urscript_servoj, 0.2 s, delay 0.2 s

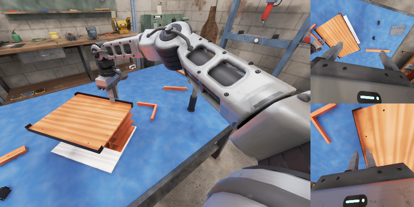R joints 104 12 -125 45 -57 78 -13, 604 -162 933, 0 0 -100, -61 79 0, 22. L joints 128 24 -91 67 -62 115 -131, 452 142 1229, 0 0 -100, 0 100 0, 110. Torso joints 380. Base. Head -35 38. Camera 111 -50 1266, 65 -45 -62, -57 -82 0
servoj([1.8073, 0.2108, -2.1837, 0.7885, -0.9980, 1.3593, -0.2197]) # right
rq_move(203) # right
servoj([2.2320, 0.4181, -1.5950, 1.1731, -1.0769, 2.0145, -2.2805]) # left
rq_move(0) # left
set_torso([0.380])
set_base([0.000, 0.000, 0.0000])
set_head([-0.6109, 0.6627])

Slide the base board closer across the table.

servoj([1.8052, 0.2083, -2.1834, 0.7860, -0.9984, 1.3574, -0.2189]) # right
rq_move(254) # right
